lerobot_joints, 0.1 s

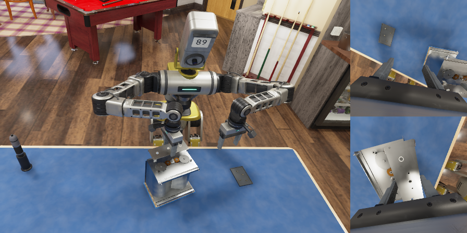R joints 100 40 -87 114 -79 95 -33, 380 -125 983, 0 0 -100, -95 -32 0, 59. L joints 113 38 -97 106 -70 92 -97, 406 130 1022, 0 -1 -100, 27 -96 1, 76. Torso joints 364. Base. Camera 1084 -290 1759, -75 18 -63, 15 98 11
{"right_j1.pos": 100.4, "right_j2.pos": 39.7, "right_j3.pos": -87.4, "right_j4.pos": 114.4, "right_j5.pos": -79.1, "right_j6.pos": 95.1, "right_j7.pos": -33.4, "right_grip.pos": 54, "left_j1.pos": 113.2, "left_j2.pos": 37.9, "left_j3.pos": -96.9, "left_j4.pos": 106.1, "left_j5.pos": -70.4, "left_j6.pos": 92.0, "left_j7.pos": -96.7, "left_grip.pos": 69, "t1.pos": 364.3, "forward.pos": 0.0, "left.pos": 0.0, "turn_left.pos": 0.0}

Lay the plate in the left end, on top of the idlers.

{"right_j1.pos": 100.2, "right_j2.pos": 38.8, "right_j3.pos": -87.5, "right_j4.pos": 112.7, "right_j5.pos": -79.4, "right_j6.pos": 95.2, "right_j7.pos": -34.2, "right_grip.pos": 45, "left_j1.pos": 113.2, "left_j2.pos": 37.9, "left_j3.pos": -96.9, "left_j4.pos": 106.1, "left_j5.pos": -70.4, "left_j6.pos": 92.0, "left_j7.pos": -96.8, "left_grip.pos": 69, "t1.pos": 364.3, "forward.pos": 0.0, "left.pos": 0.0, "turn_left.pos": 0.0}
